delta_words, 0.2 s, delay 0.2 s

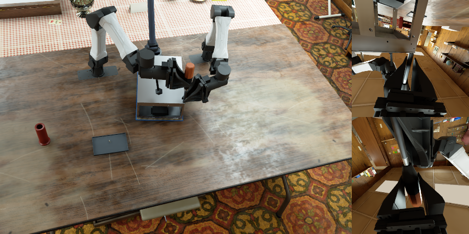R 144 1064 1044, 100 0 -1, 1 2 100, 36. L 148 1169 1042, -90 10 -42, 43 0 -90, 17. Camera 2071, 7 78 63, 100 -9 0

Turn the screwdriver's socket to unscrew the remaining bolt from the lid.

R right 0 close 10 L left 1 down 1 away 1 cw 1 close 17
